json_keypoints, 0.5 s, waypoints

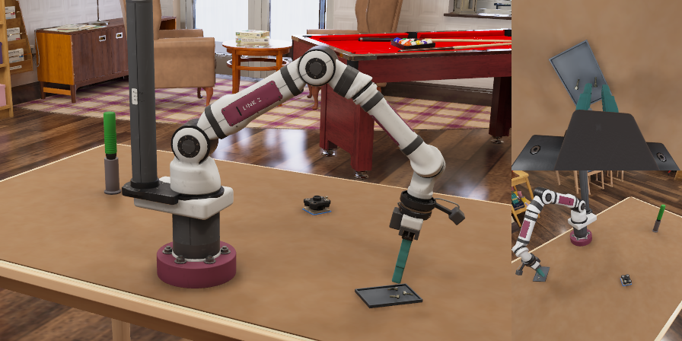R 111 -411 40, -2 18 -98, 98 20 1, 16. Camera -1351 -843 701, 85 44 -28, 46 -89 1
{"arm": {"points": [113.7, -432.2, 158.3, 93.1, -414.8, 40.0, 128.7, -407.4, 40.5]}}

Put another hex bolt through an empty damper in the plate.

{"arm": {"points": [115.9, -433.1, 135.6, 92.3, -417.5, 17.6, 127.4, -408.3, 17.4]}}
